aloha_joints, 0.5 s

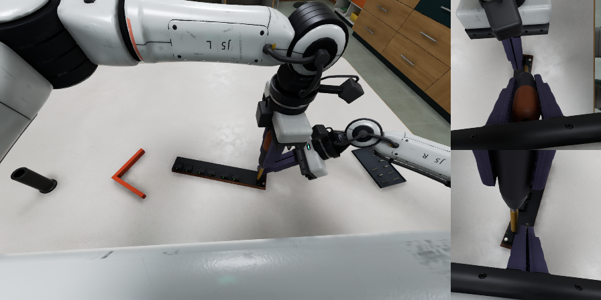R joints 39 66 -61 116 -80 50 -54, 379 -132 52, 5 70 -71, 100 -8 -1, 2. L joints 100 -7 -93 86 -80 86 3, 357 -118 168, 0 0 -100, -100 0 0, 32. Torso joints 326. Base. Camera 141 -4 523, 56 -3 -83, -5 -100 0
[1.741, -0.121, -1.622, 1.503, -1.396, 1.507, 0.047, 0.25, 0.682, 1.147, -1.058, 2.021, -1.392, 0.876, -0.941, 0.01, 0.326, 0.000, 0.000, 0.000]

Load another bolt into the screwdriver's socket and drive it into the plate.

[1.742, -0.122, -1.621, 1.501, -1.395, 1.510, 0.045, 0.17, 0.649, 1.091, -1.088, 1.979, -1.450, 0.831, -0.944, 0.00, 0.326, 0.000, 0.000, 0.000]
